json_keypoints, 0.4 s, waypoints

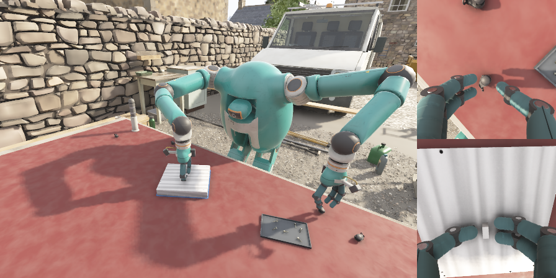R 520 -32 790, -5 -1 -100, -82 -57 5, 22, tips 0 -21 129, 12 18 130, -12 19 131. L 350 473 807, 0 0 -100, 84 -54 0, 29, tips 0 24 146, 12 -22 146, -12 -22 146. Base. Camera 1048 486 1312, -72 -55 -43, -61 79 2
{"right": {"points": [526.0, -30.8, 909.4, 536.9, -20.0, 788.5, 502.7, -44.0, 790.5], "thumb": [0.0, -20.6, 129.5], "index": [11.5, 18.0, 130.5], "middle": [-11.5, 18.8, 130.9]}, "left": {"points": [350.2, 472.6, 927.2, 370.3, 459.4, 807.2, 329.2, 485.8, 807.3], "thumb": [0.0, 23.7, 145.7], "index": [11.5, -22.3, 146.2], "middle": [-11.5, -22.3, 146.2]}, "base": [0.0, 0.0, 0.000]}

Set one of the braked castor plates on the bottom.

{"right": {"points": [525.4, -30.1, 912.4, 538.8, -18.8, 791.4, 500.8, -45.1, 793.6], "thumb": [0.0, -22.4, 129.5], "index": [11.5, 20.5, 130.5], "middle": [-11.5, 21.5, 130.9]}, "left": {"points": [350.6, 472.5, 928.1, 370.9, 459.2, 808.0, 329.5, 485.8, 808.1], "thumb": [0.0, 23.9, 145.7], "index": [11.5, -22.6, 146.3], "middle": [-11.5, -22.6, 146.3]}, "base": [0.0, 0.1, 0.000]}
